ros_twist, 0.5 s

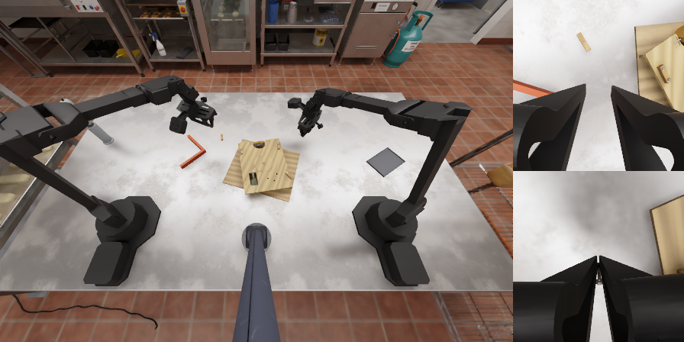R 447 -212 814, -4 12 -99, -80 59 10, 2. L 408 192 909, 16 -21 -97, -46 -88 12, 21. Head 0 60. Camera -93 0 1412, 50 0 -87, 0 -100 0

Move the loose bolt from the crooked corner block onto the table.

right_twist: {linear: {x: -0.024, y: 0.157, z: 0.036}, angular: {x: 0.54, y: 0.08, z: 0.32}}
right_gripper: {position: 0.000}
left_twist: {linear: {x: 0.013, y: -0.132, z: 0.014}, angular: {x: -0.37, y: 0.11, z: 0.53}}
left_gripper: {position: 0.015}
head: {pan: 0.00, tilt: 0.00}
